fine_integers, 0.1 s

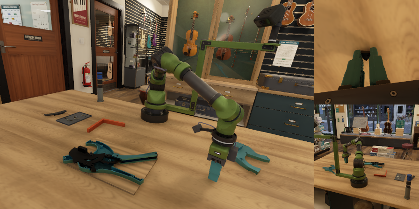R 382 367 28, 0 1 -100, -98 20 0, 14. Camera 854 318 388, -89 -32 -31, -37 93 9
38215,36726,2770,-19833,24293,87,1443

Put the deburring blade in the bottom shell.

38340,34926,5010,-19005,24943,81,860
